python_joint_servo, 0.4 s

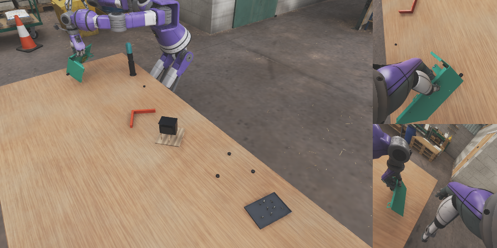R joints 119 53 -42 118 -104 113 -128, 471 -220 384, 0 0 -100, 100 0 0, 96, tips 15 -12 123, 21 106 124, 4 106 125, -13 107 122. L joints 125 6 -91 57 93 -94 158, 615 -29 180, 16 -54 -83, 23 -79 56, 0, tips 16 -44 124, 21 -55 125, 5 -52 126, -12 -49 120. Torso joints 366. Base. Camera 950 1562 845, -46 -60 -65, -79 61 0
right.servo_j([2.074, 0.926, -0.735, 2.058, -1.816, 1.967, -2.228])
right.gripper.move(0.096)
right.move_thumb(0.015, -0.012, 0.123)
right.move_index(0.021, 0.106, 0.124)
right.move_middle(0.004, 0.106, 0.125)
right.move_ring(-0.013, 0.107, 0.122)
left.servo_j([2.182, 0.102, -1.592, 0.997, 1.615, -1.642, 2.754])
left.gripper.move(0.000)
left.move_thumb(0.016, -0.044, 0.124)
left.move_index(0.021, -0.055, 0.125)
left.move_middle(0.005, -0.052, 0.126)
left.move_ring(-0.012, -0.049, 0.120)
torso.move(0.366)
base.move(0.000, 0.000, 0.000)

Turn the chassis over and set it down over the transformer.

right.servo_j([2.074, 0.927, -0.734, 2.060, -1.816, 1.968, -2.226])
left.servo_j([2.129, 0.303, -1.481, 1.239, 1.626, -1.466, 2.797])
left.move_thumb(0.020, -0.079, 0.102)
left.move_index(0.019, -0.031, 0.112)
left.move_middle(0.005, -0.038, 0.118)
left.move_ring(-0.011, -0.047, 0.119)
